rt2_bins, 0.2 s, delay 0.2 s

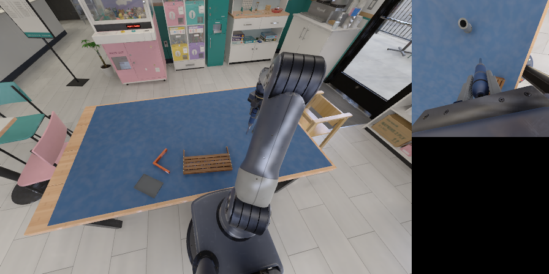R 511 -245 291, 0 0 -100, -92 -40 0, 30. Base. Camera 14 137 836, 59 -12 -80, -20 -98 0

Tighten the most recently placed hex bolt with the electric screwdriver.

0 119 142 124 128 128 156 255 128 128 128
